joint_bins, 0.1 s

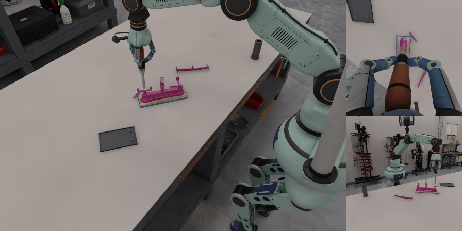R joints -14 45 52 -3 73 78, 625 158 223, 3 0 -100, 45 -89 2, 22, tips 0 -25 144, 14 7 142, -14 7 142. Torso joints 253. Base. Camera -13 787 836, 42 -55 -73, -80 -60 -1

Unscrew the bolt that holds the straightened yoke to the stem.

128 127 130 128 127 154 13 128 128 128 128 128 128 128 128 128 128 128 128 128
